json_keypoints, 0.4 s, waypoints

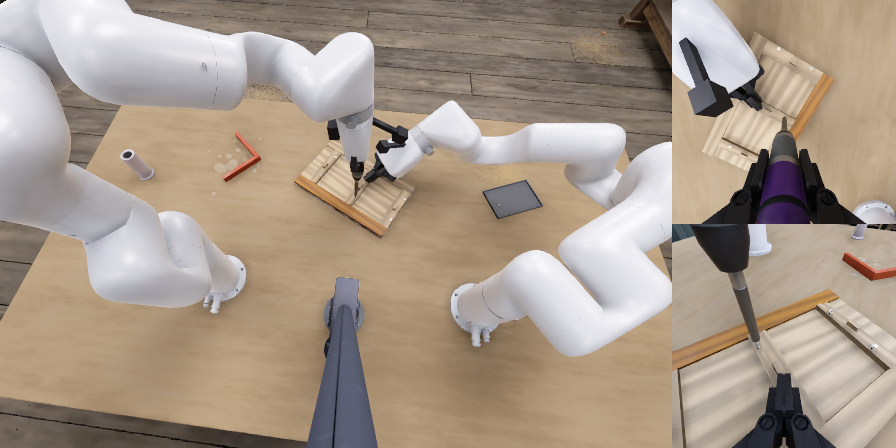R 399 -41 50, -41 71 -57, 86 50 0, 0. L 335 8 208, 0 -11 -99, -100 0 0, 29. Camera -100 7 785, 41 5 -91, 12 -99 0
{"right": {"points": [448.9, -126.5, 119.1, 390.8, -46.4, 50.4, 408.1, -36.3, 50.5]}, "left": {"points": [334.8, 21.2, 327.6, 310.7, 8.0, 208.3, 359.9, 8.2, 208.4]}}

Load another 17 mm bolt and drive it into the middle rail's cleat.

{"right": {"points": [448.8, -126.5, 118.3, 390.8, -46.5, 49.5, 408.1, -36.4, 49.5]}, "left": {"points": [334.7, 20.5, 326.6, 325.2, 7.2, 207.3, 345.2, 7.3, 207.4]}}
